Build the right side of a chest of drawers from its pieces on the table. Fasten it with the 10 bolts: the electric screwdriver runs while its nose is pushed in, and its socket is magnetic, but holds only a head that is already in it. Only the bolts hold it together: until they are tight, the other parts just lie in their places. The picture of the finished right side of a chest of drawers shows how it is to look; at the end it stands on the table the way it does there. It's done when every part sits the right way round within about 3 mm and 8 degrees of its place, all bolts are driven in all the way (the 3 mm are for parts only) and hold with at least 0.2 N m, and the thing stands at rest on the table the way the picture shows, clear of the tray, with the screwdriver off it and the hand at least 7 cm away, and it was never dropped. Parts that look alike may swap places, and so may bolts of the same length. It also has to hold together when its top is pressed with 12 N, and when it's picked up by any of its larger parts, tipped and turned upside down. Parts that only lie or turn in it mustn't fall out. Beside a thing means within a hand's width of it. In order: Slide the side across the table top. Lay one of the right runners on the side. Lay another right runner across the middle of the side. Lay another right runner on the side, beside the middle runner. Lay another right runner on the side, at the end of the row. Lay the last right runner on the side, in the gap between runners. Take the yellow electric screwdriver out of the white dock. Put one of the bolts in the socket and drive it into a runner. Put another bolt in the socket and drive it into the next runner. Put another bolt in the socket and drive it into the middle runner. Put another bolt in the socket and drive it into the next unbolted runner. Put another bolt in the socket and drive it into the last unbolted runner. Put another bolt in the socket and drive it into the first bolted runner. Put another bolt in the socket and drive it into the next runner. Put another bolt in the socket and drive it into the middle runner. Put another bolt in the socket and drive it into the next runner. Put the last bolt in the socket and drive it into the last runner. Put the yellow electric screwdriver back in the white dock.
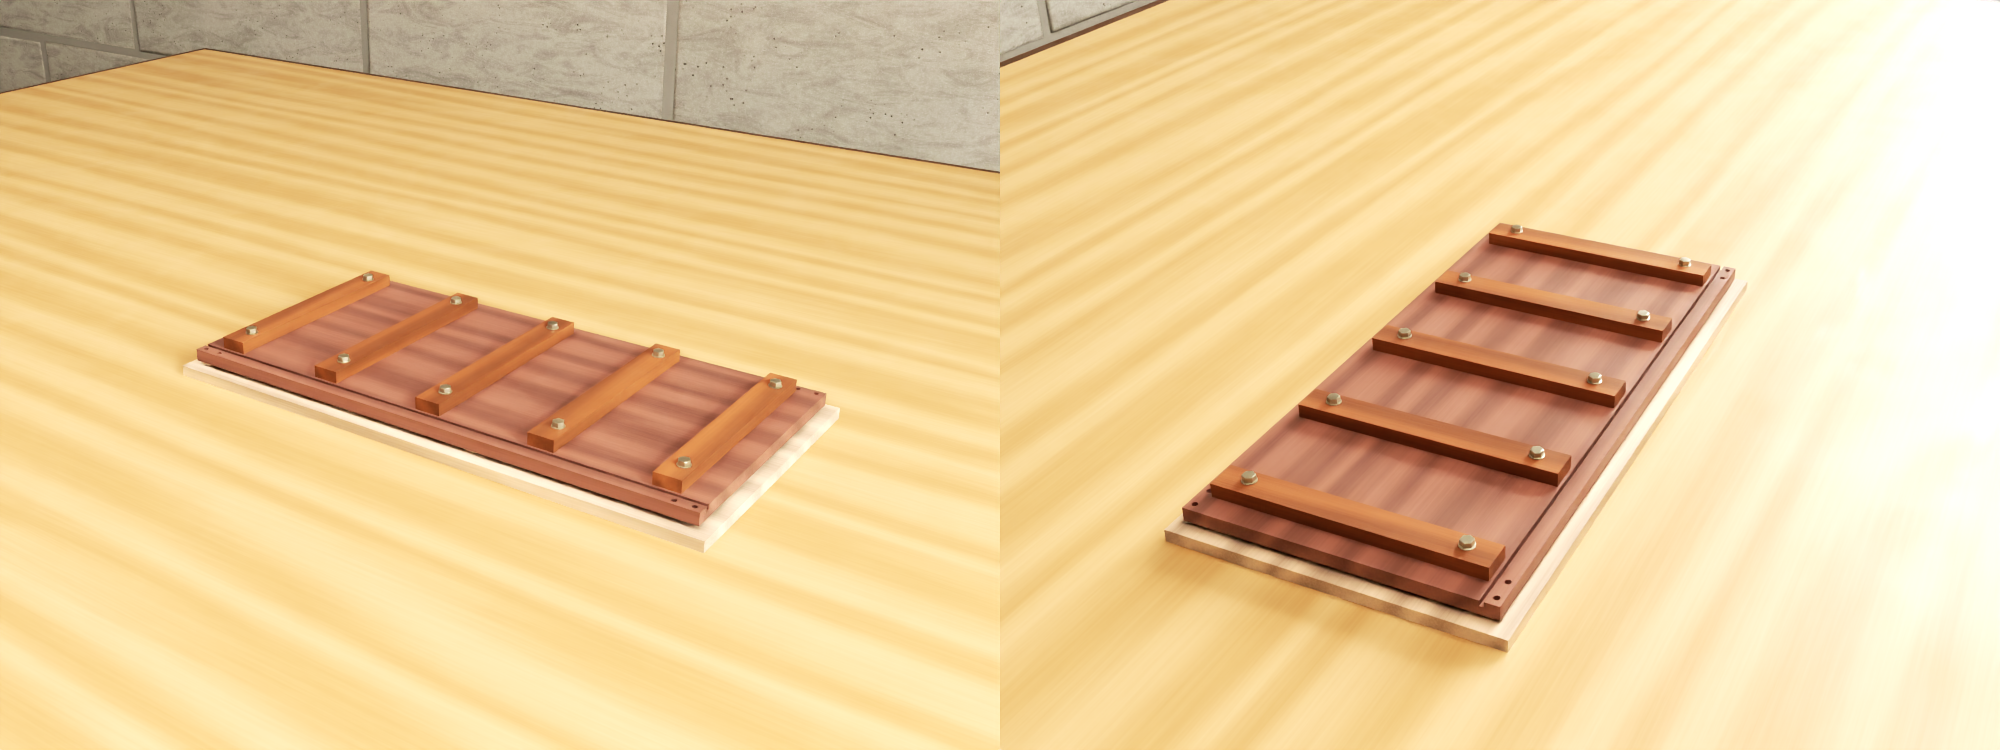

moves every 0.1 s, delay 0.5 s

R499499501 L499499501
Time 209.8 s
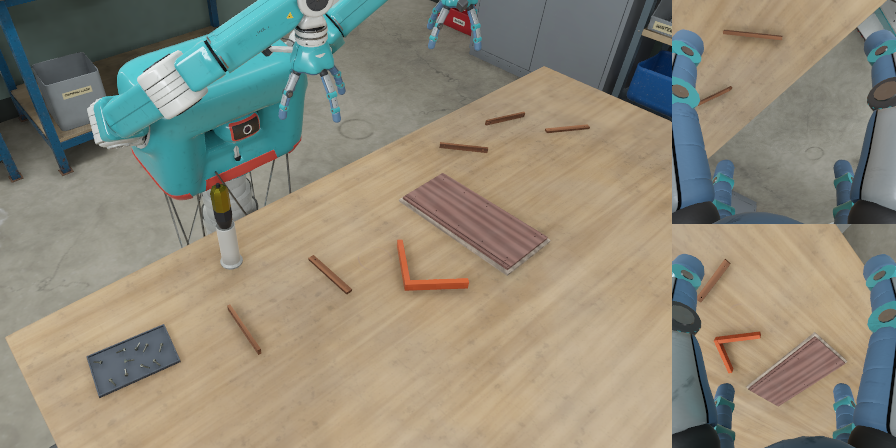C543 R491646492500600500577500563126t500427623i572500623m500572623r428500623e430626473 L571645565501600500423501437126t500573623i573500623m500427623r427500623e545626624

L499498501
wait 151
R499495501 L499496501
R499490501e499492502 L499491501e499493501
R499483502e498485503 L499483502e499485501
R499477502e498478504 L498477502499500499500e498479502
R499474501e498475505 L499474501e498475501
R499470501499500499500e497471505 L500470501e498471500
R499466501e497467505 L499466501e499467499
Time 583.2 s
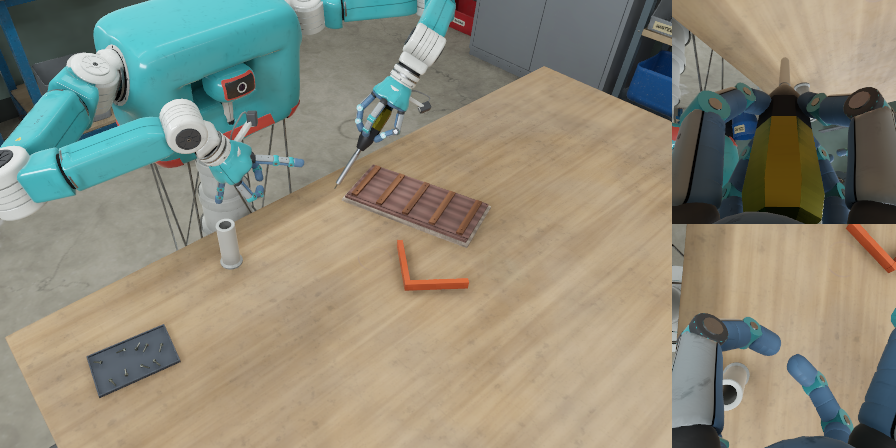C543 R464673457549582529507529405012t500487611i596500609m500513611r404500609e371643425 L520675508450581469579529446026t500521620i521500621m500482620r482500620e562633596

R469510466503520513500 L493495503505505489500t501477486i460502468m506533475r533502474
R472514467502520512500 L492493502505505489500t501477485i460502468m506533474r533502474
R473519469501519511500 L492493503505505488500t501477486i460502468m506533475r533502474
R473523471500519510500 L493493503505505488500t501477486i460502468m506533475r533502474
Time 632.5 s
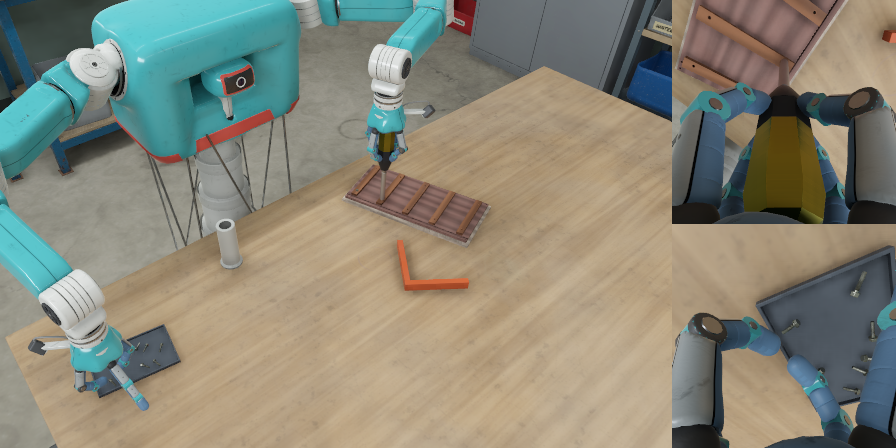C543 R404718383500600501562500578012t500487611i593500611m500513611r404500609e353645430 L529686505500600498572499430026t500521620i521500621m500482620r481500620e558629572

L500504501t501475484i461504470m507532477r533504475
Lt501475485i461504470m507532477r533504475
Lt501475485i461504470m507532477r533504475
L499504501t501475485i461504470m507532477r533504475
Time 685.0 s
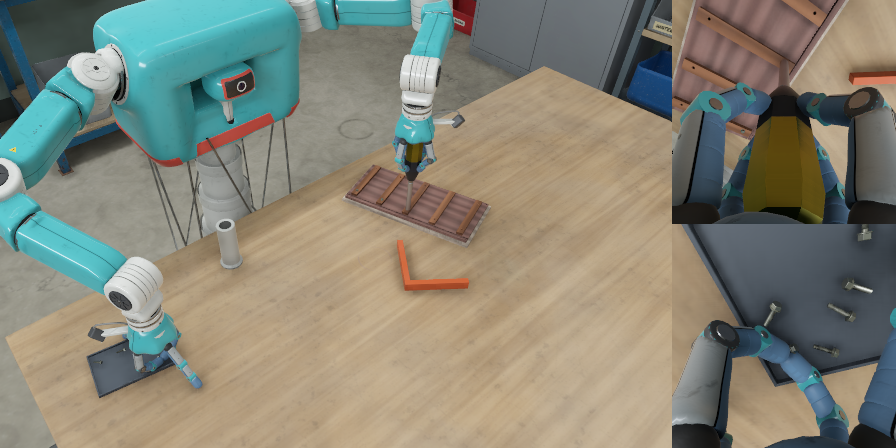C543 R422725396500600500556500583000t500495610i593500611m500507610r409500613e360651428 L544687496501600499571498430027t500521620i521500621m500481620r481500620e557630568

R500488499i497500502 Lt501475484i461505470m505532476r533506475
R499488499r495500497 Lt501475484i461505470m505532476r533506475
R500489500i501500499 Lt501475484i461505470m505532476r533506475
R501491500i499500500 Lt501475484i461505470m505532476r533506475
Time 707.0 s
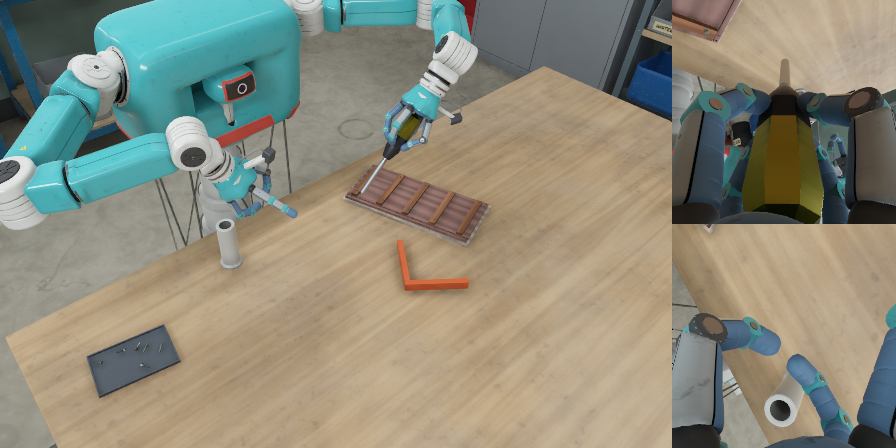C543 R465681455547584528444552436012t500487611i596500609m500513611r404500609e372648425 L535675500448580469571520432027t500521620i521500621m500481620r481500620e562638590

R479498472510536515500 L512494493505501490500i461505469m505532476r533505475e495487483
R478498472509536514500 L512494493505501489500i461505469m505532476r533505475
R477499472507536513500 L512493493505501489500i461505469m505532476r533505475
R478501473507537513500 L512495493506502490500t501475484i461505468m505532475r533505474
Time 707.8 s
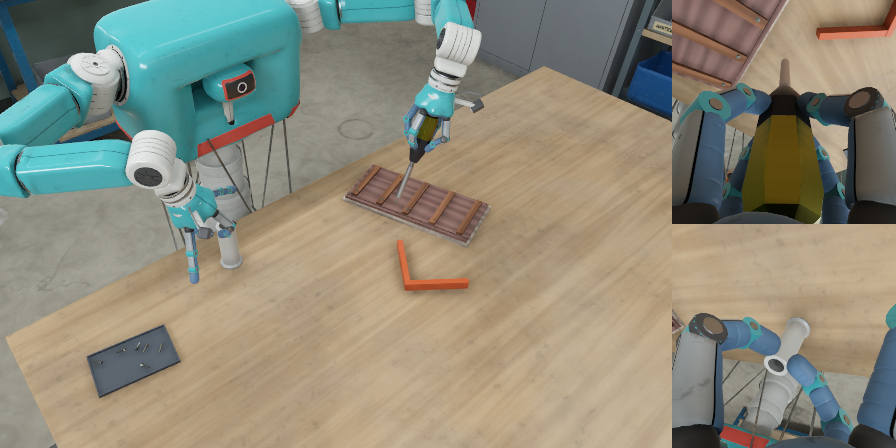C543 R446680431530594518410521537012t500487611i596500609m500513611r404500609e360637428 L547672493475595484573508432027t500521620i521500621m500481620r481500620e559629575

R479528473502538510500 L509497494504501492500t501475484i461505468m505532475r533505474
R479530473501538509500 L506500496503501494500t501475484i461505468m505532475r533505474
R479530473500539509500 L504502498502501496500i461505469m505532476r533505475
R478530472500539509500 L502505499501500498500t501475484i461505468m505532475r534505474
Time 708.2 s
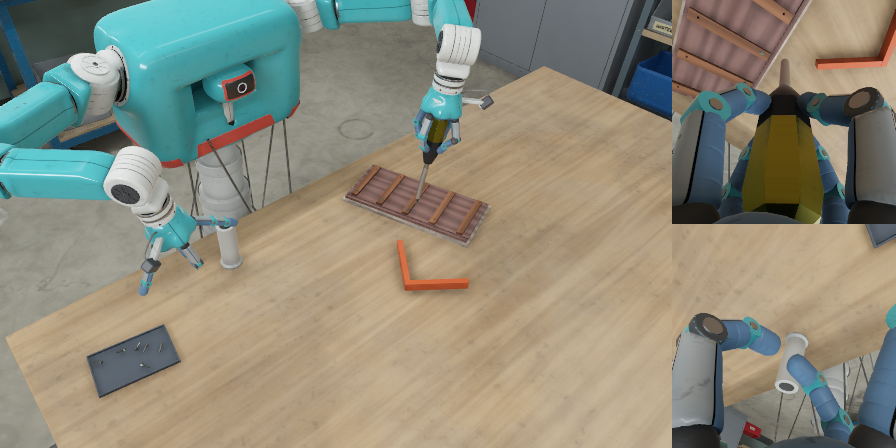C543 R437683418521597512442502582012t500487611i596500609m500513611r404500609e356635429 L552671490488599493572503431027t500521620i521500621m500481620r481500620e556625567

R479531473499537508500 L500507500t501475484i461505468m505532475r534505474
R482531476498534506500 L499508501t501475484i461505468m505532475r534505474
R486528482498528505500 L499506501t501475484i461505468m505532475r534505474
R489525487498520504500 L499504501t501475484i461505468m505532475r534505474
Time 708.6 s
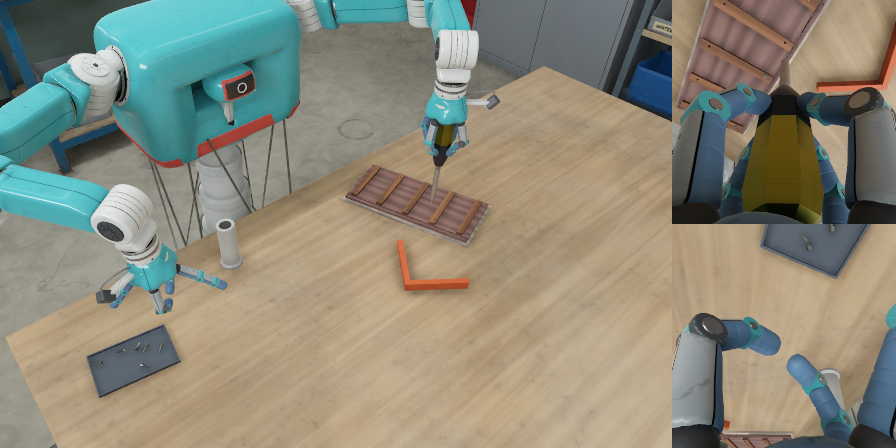C543 R428696406511599506496494600012t500487611i596500609m500513611r404500609e355637429 L556671488499600499571500430027t500521620i521500621m500481620r481500620e553624561

R493520492498511502500 L499503501t501475484i461505468m505532475r534505474
R497513497 L499502501t501475484i461505468m505532475r534505474
R499506500 Lt501475484i461505468m505532475r534505474
Lt501475484i461505468m505532475r534505474
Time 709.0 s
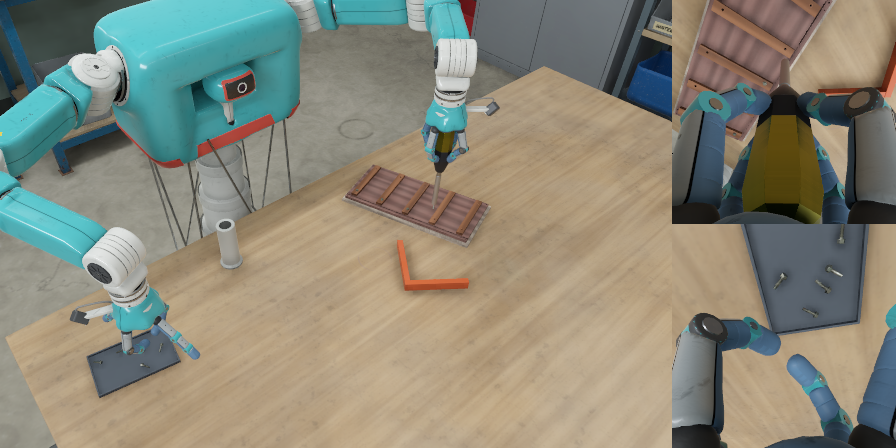C543 R420709395502600502547497588012t500487611i596500609m500513611r404500609e356642428 L557675488500600499572499430027t500521620i521500621m500481620r481500620e553625561

Lt501475484i461505468m505532475r534505474
Lt501475484i461505468m505532475r534505474
Lt501475484i461505468m505532475r534505474
Lt501475484i461505468m505532475r534505474
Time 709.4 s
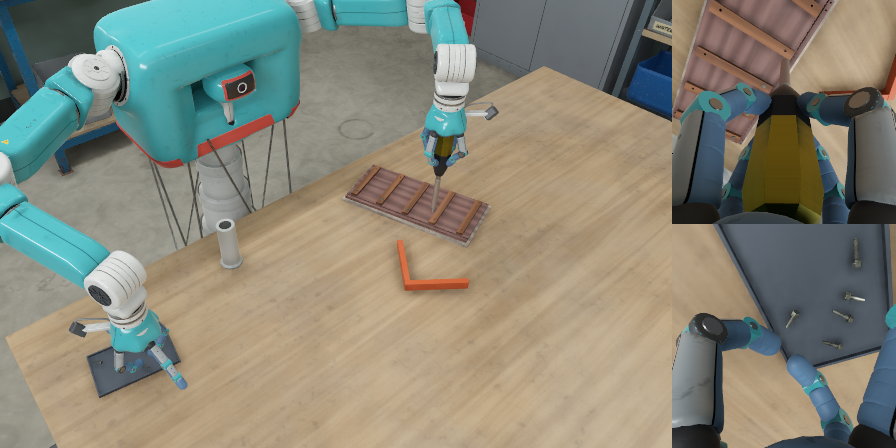C543 R418718391500600500559500580012t500487611i596500609m500513611r404500609e357646428 L557677488500600499572499430027t500521620i521500621m500481620r481500620e553626561

Lt501475484i461505468m505532475r534505474
Lt501475484i461505468m505532475r534505474
Lt501475484i461505468m505532475r534505474
Lt501475484i461505468m505532475r534505474
Lt501475484i461505468m505532475r534505474
Lt501475484i461505468m505532475r534505474
Lt501475484i461505468m505532475r534505474
Lt501475484i461505468m505532475r534505474
Lt501475484i461505468m505532475r534505474
Lt501475484i461505468m505532475r534505474
Lt501475484i461505468m505532475r534505474
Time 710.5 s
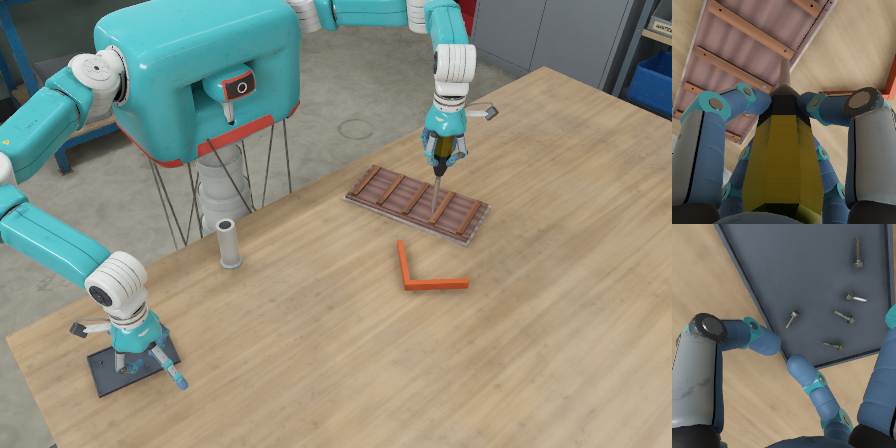C543 R418718391500600500559500581012t500487611i596500609m500513611r404500609e358646428 L557677488500600499572499430027t500521620i521500621m500481620r481500620e553626561

Lt501475484i461505468m505532475r534505474
Lt501475484i461505468m505532475r534505474
Lt501475484i461505468m505532475r534505474
Lt501475484i461505468m505532475r534505474
Lt501475484i461505468m505532475r534505474
Lt501475484i461505468m505532475r534505474
Lt501475484i461505468m505532475r534505474
Lt501475484i461505468m505532475r534505474
L500499501t501475484i461505468m505532475r534505474
L501502501t501475484i461505468m505532475r534505474
L503505501t501475484i461505468m505532475r534505474
L503507501t501475484i461505468m505532475r534505474
L502506501t501475484i461505468m505532475r534505474
L500503501t501475484i461505468m505532476r534505474
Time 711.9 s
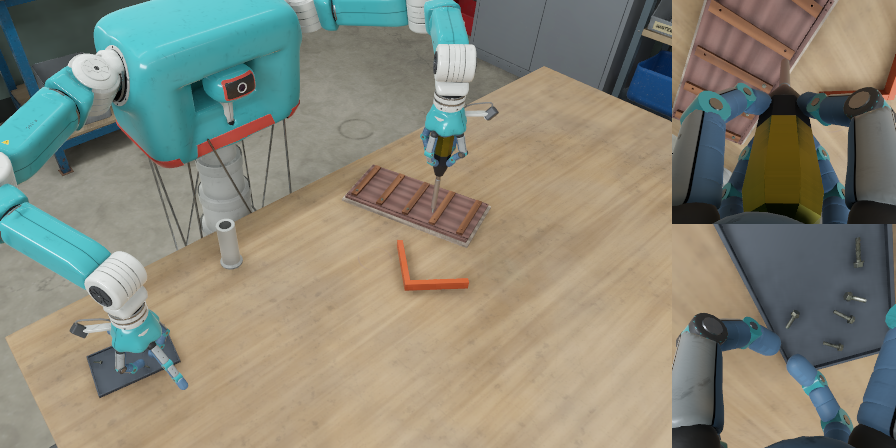C543 R418718391500600500559500581012t500487611i596500609m500513611r404500609e358646428 L557677488500600499572499430027t500521620i521500621m500481620r481500620e553626561

L500500501t501475484i461505468m505532475r534505474
L499499501t501475484i461505468m505532475r534505474
Lt501475484i461505468m505532475r534505474
Lt501475484i461505468m505532476r534505474
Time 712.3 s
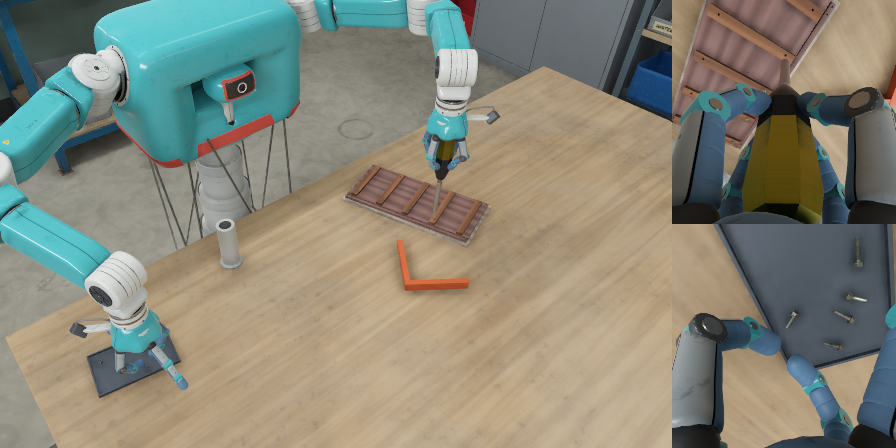C543 R418718391500600500559500581012t500487611i596500609m500513611r404500609e358646428 L558680488500600499572499430027t500521620i521500621m500481620r481500620e554628561

Lt501475484i461505468m505532476r534505474
Lt501475484i461505468m505532475r534505474
Lt501475484i461505468m505532475r534505474
Lt501475484i461505468m505532475r534505474
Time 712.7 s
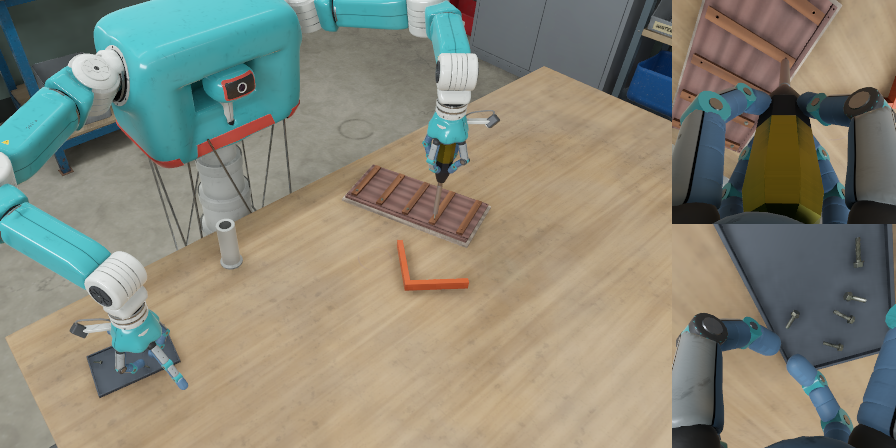C543 R418718391500600500559500581012t500487611i596500609m500513611r404500609e358646428 L558682488500600499572499430027t500521620i521500621m500481620r481500620e554629561

Lt501475484i461505468m505532476r534505474
Lt501475484i461505468m505532476r534505474
Li461505469m505532476r534505474
Lt501475484i461505468m505532475r534505474
Lt501475484i461505468m505532476r534505474
Lt501475484i461505468m505532476r534505474
Li461505469m505532476r534505474
L500498500i461505469m505532476r534505474
L500499500t501475484i461505468m505532476r534505474
L500500500t501475484i461505468m504532476r534505474
L500500501t501475484i461505468m504532476r534505474
L499500501i461505469m504532476r534505474
L499501500i461505469m504532476r534505474
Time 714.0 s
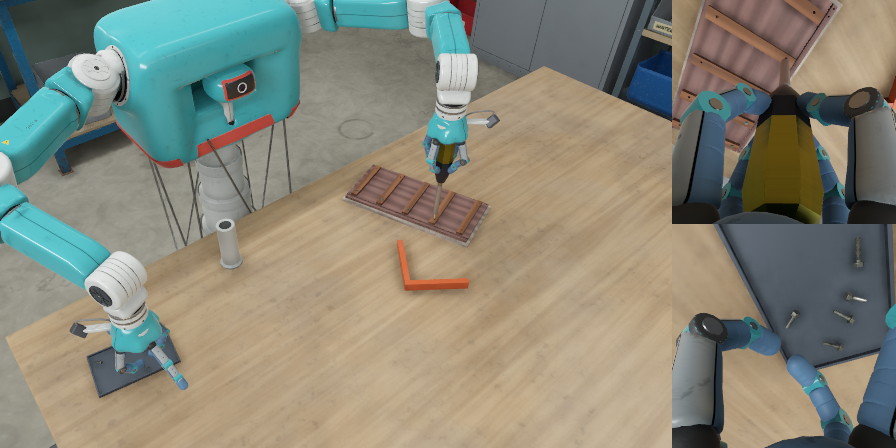C543 R418718391500600500559500581012t500487611i596500609m500513611r404500609e358646428 L558682488500600499572499430027t500521620i521500621m500481620r481500620e554629561

L499502500t501475484i461505468m504532476r534505474
Lt501475484i461505468m504532476r534505474
Li461505469m504532476r534505474
Li461505469m504532476r534505474
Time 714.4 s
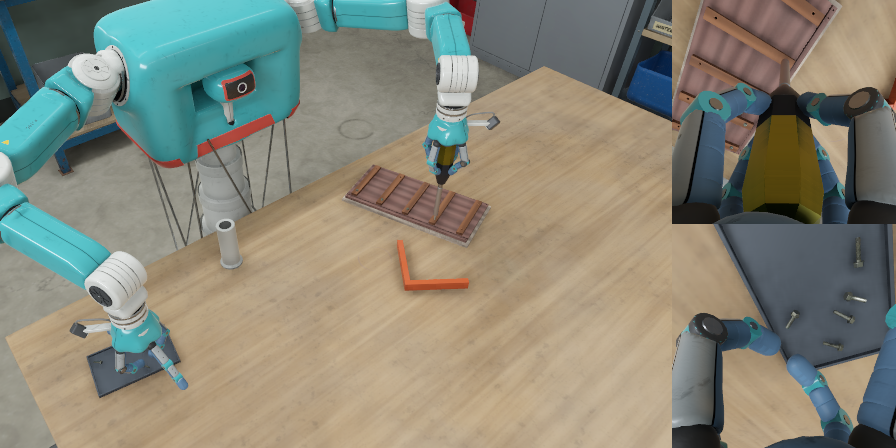C543 R418718391500600500559500581012t500487611i596500609m500513611r404500609e358646428 L559683488500600499572499430027t500521620i521500621m500481620r481500620e554629561

Li461505469m504532476r534505474
L500498501t501475484i461505468m504532476r534505474
Lt501475484i461505468m504532476r534505474
Li461505469m504532476r534505474
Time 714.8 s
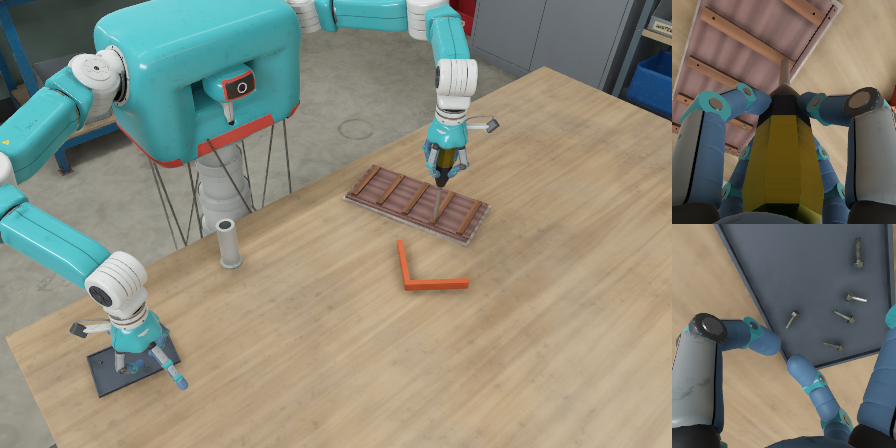C543 R418718391500600500559500581012t500487611i596500609m500513611r404500609e358646428 L559684487500600499572499430027t500521620i521500621m500481620r481500620e554630560

Li461505469m504532476r534505474
Lt501475484i461505468m504532476r534505474
Li461505468m504532476r534505474
Lt501475484i461505468m504532476r534505474
L499499501i461505469m504532476r534505474
L499501501i461505469m504532476r534505474
L499503501i461505469m504532476r534505474
L499504501i461505469m504532476r534505474
L499505500i461505469m504532476r534505474
Li461505469m504532476r534505474
L500503501t501475484i461505469m504532476r534505474
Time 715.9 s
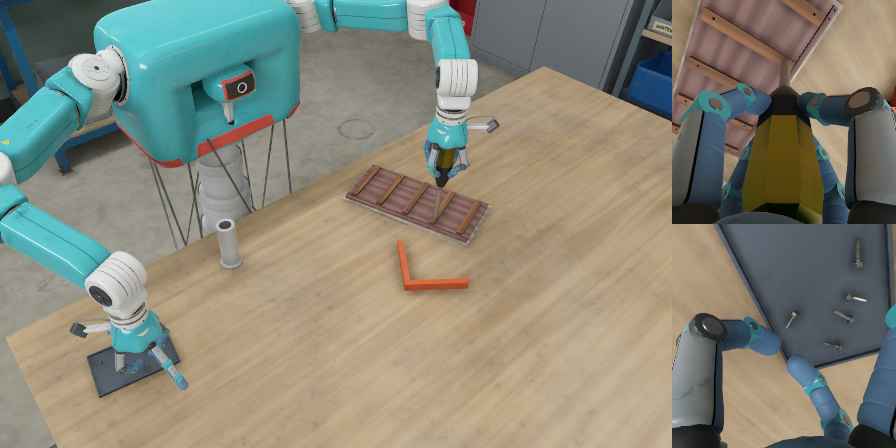C543 R418718391500600500559500581012t500487611i596500609m500513611r404500609e358646428 L559684488500600499572499430027t500521620i521500621m500481620r481500620e554630560

L500504501i461505470m504532476r534505474
Lt501475484i461505469m504532476r534505474
Lt501475485i461505469m504532476r534505474
Lt501475484i461505469m504532476r534505474
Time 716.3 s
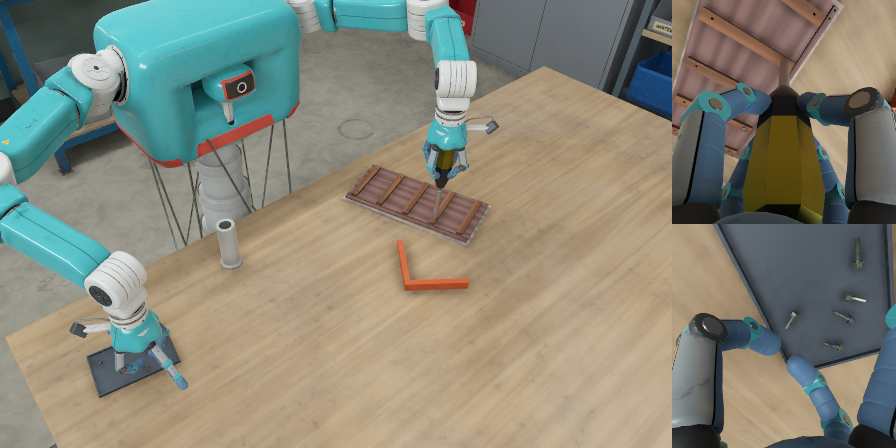C543 R418718392500600500559500581012t500487611i596500609m500513611r404500609e358646428 L559685487500600499572499430027t500521620i521500621m500481620r481500620e554631560

Lt501475484i461505469m504532476r534505474
Lt501475484i461505469m504532476r534505474
Lt501475484i461505469m504532476r534505474
L500504501t501475484i461505469m504532476r534505474
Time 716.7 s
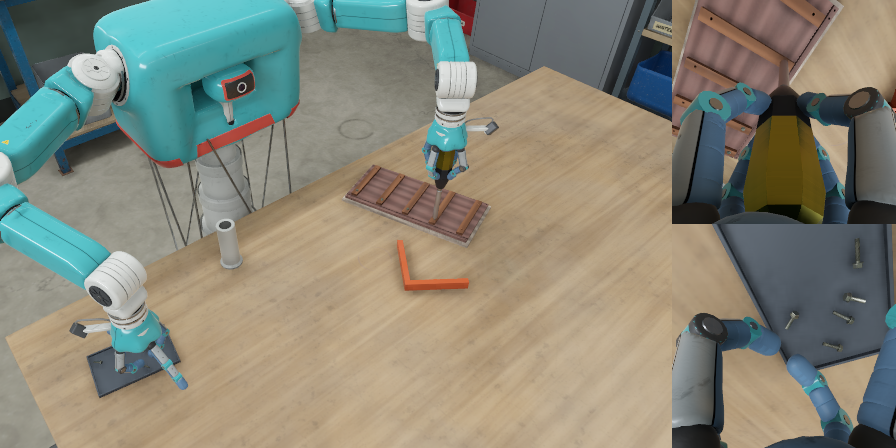C543 R418718392500600500559500581012t500487611i596500609m500513611r404500609e358646428 L559686487500600499572499430027t500521620i521500621m500481620r481500620e554631560

Lt501475484i461505469m504532476r534505474
Lt501475484i461505469m504532476r534505474
L500504501t501475484i461505469m504532476r534505474
Lt501475484i461505469m504532476r534505474
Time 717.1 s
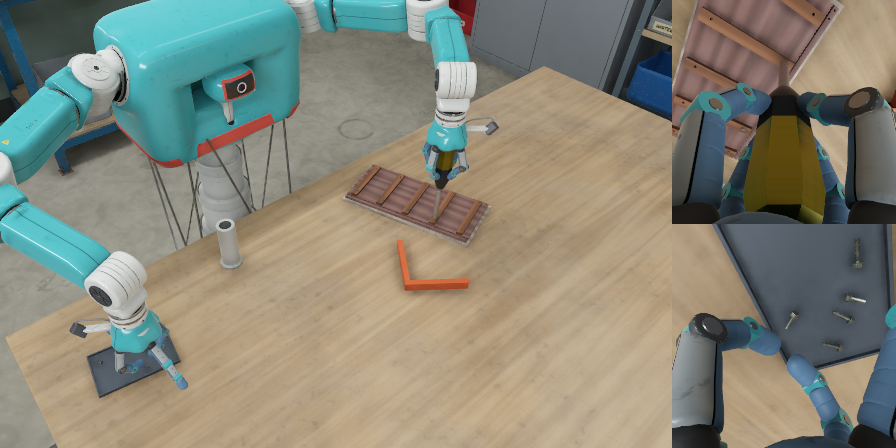C543 R418718392500600500559500581012t500487611i596500609m500513611r404500609e358646428 L559686487500600499572499430027t500521620i521500621m500481620r481500620e554631560

L499505501t501475484i461505469m504532476r534505474
Lt501475484i461505469m504532476r534505474
Li461505470m504532476r534505474
Li461505470m504532476r534505474
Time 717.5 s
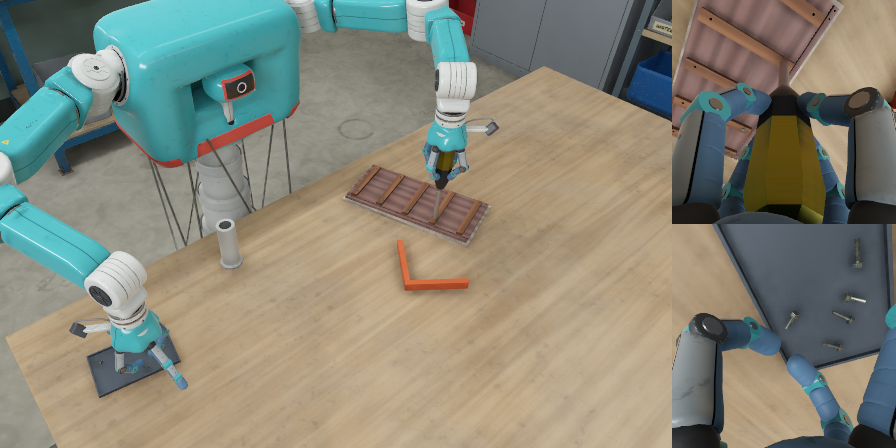C543 R418718392500600500559500581012t500487611i596500609m500513611r404500609e358646428 L559686487500600499572499430027t500521620i521500621m500481620r481500620e554631560

L500504501t501475484i461505469m504532476r534505474
Lt501475484i461505469m504532476r534505474
L500505501t501475484i461505469m504532476r534505474
Lt501475484i461505469m504532476r534505474
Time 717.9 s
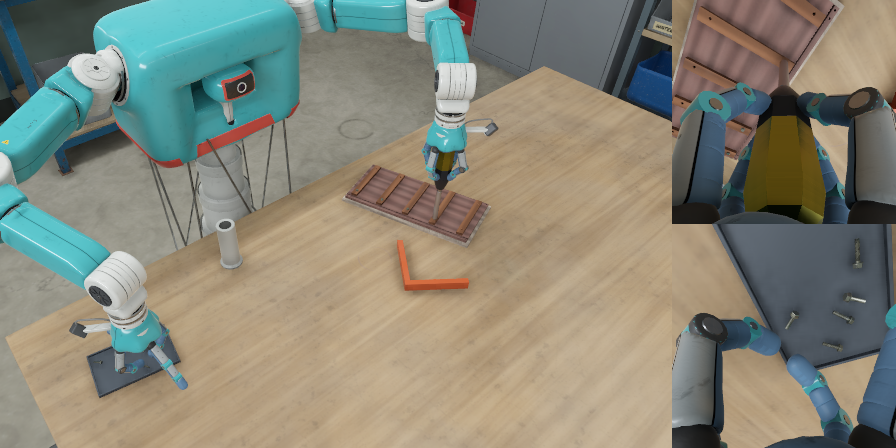C543 R418718392500600500559500581012t500487611i596500609m500513611r404500609e358646428 L558686487500600499572499430027t500521620i521500621m500481620r481500620e554631560

Li461505470m504532476r534505474
Lt501475484i461505469m504532476r534505474
Lt501475484i461505469m504532476r534505474
Lt501475484i461505469m504532476r534505474
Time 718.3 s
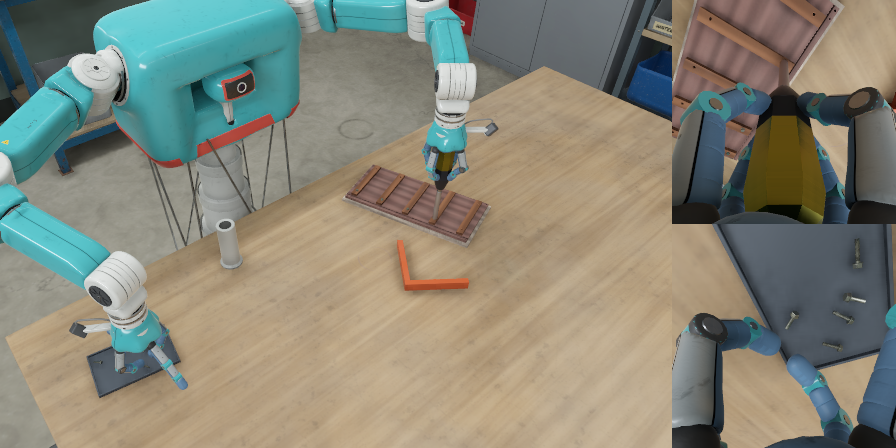C543 R418718392500600500559500581012t500487611i596500609m500513611r404500609e358646428 L559686487500600499572499430027t500521620i521500621m500481620r481500620e554631560

L500505502t501475484i461505469m504532476r534505474
Lt501475484i461505469m504532476r534505474
Lt501475484i461505469m504532476r534505474
Li461505469m504532476r534505474
